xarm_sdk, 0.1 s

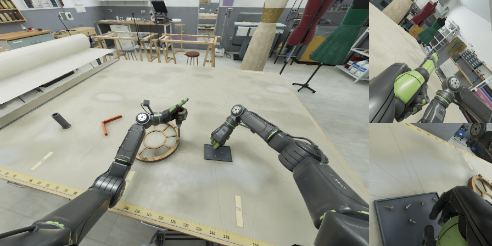R 489 -187 782, -4 6 -100, -60 80 7, 2, tips 18 35 107, 18 60 108, 6 43 74, -10 40 66, -21 39 60. L 540 -29 975, -38 -93 -4, -92 38 -4, 0, tips 65 -95 79, 23 -33 65, 5 -31 66, -11 -31 66, -29 -45 76. Base. Head 0 45. Camera 105 0 1365, 70 0 -71, 0 -100 0
right.set_servo_cartesian([489.3, -187.4, 782.1, 176.1, 0.1, -143.0])
right.set_gripper_position(20)
right.move_thumb(17.9, 34.6, 106.6)
right.move_index(18.4, 60.2, 107.8)
right.move_middle(6.2, 43.5, 74.0)
right.move_ring(-9.8, 39.9, 66.4)
right.move_little(-21.2, 38.9, 59.7)
left.set_servo_cartesian([539.6, -28.9, 974.6, -135.9, -86.8, -156.3])
left.set_gripper_position(0)
left.move_thumb(65.1, -95.3, 79.4)
left.move_index(22.7, -33.0, 64.8)
left.move_middle(5.0, -31.2, 65.8)
left.move_ring(-10.9, -30.6, 66.1)
left.move_little(-28.5, -44.7, 75.6)
base.move(0.0, 0.0, 0.0)
head.move(0.0, 45.1)

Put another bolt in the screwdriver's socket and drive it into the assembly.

right.set_servo_cartesian([478.3, -197.0, 771.9, 176.0, 0.0, -145.0])
right.set_gripper_position(26)
right.move_thumb(18.0, 34.1, 106.6)
right.move_index(18.4, 60.6, 107.8)
right.move_middle(6.1, 43.9, 73.8)
right.move_ring(-9.9, 39.8, 66.4)
right.move_little(-20.8, 39.0, 59.1)
left.set_servo_cartesian([539.5, -29.3, 974.5, -136.0, -86.7, -156.2])
left.move_thumb(64.2, -96.2, 79.2)
left.move_index(22.4, -35.9, 60.7)
left.move_middle(5.0, -35.4, 59.2)
left.move_ring(-11.1, -33.9, 60.4)
left.move_little(-28.8, -45.0, 74.0)
base.move(0.1, 0.0, 0.0)
